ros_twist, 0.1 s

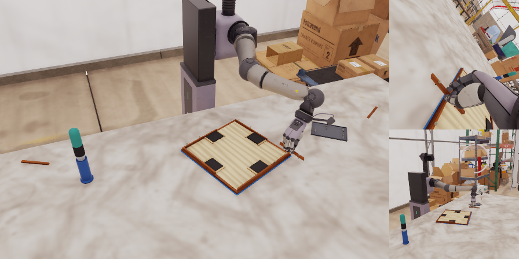R -21 -735 92, 0 1 -100, -94 -34 -1, 2, tips 12 31 105, 20 46 105, 5 45 105, -9 35 48. Base. Camera -682 -1493 914, 28 74 -61, 94 -35 0

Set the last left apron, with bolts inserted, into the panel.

twist: {linear: {x: 0.000, y: 0.000, z: 0.000}, angular: {x: 0.00, y: 0.00, z: 0.00}}
gripper: {position: 0.000}
thumb: {thumb_x: 0.000, thumb_y: 0.000, thumb_z: 0.000}
index: {index_x: 0.000, index_y: 0.000, index_z: 0.000}
middle: {middle_x: 0.000, middle_y: 0.000, middle_z: 0.000}
ring: {ring_x: 0.000, ring_y: 0.000, ring_z: 0.000}
cmd_vel: {linear: {x: -0.303, y: -0.006}, angular: {z: -0.01}}
